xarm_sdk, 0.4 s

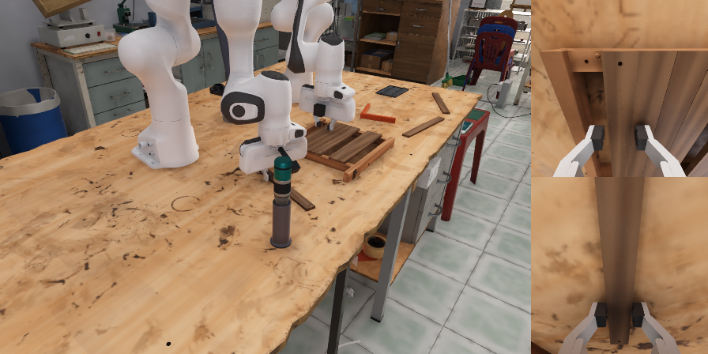R 386 -290 16, 0 0 -100, -38 -92 0, 27. L 356 53 46, 0 -1 -100, 100 -5 0, 33. Camera 935 -1072 560, -51 70 -50, 80 59 0
right.set_servo_cartesian([386.1, -289.8, 16.3, -180.0, 0.0, -22.4])
right.set_gripper_position(284)
left.set_servo_cartesian([355.9, 53.0, 46.1, 180.0, 0.8, 87.4])
left.set_gripper_position(355)

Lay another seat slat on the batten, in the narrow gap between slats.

right.set_servo_cartesian([385.7, -289.4, 21.8, -180.0, -0.1, -22.4])
right.set_gripper_position(242)
left.set_servo_cartesian([356.2, 53.3, 50.6, 180.0, 0.9, 87.4])
